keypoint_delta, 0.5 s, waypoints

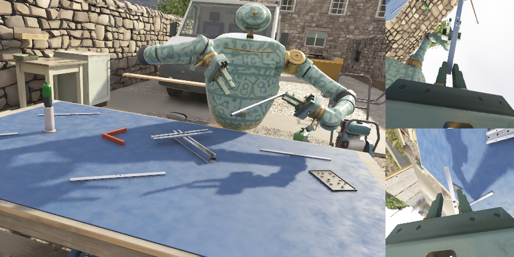R 151 176 1052, 53 66 -53, -25 72 65, 34. L 396 197 1123, -93 -37 5, 25 -72 -65, 14. Base. Camera 457, 3 31 95, 100 -9 0

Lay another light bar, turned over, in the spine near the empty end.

R500500500499502500499502501 L500500500496510509503490491 B476441668
